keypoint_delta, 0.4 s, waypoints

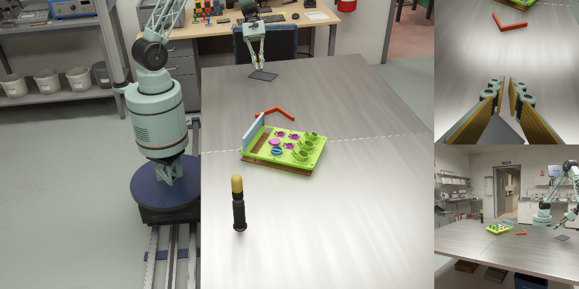R 153 845 1933, 7 73 -68, -100 6 -3, 11. Base. Camera 1708, -5 57 82, 100 9 0

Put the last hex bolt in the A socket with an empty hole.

R471544618526480489527477477 B500500500
